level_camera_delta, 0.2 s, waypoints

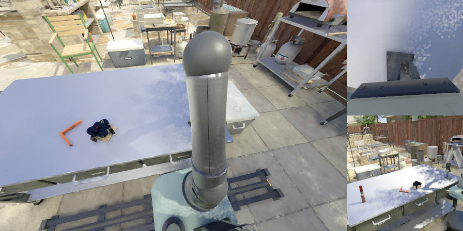R 157 625 449, 0 100 0, 80 0 60, 22. Base. Head -13 52. Camera 651, 0 78 62, 100 0 0

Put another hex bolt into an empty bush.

R500505500500500500500
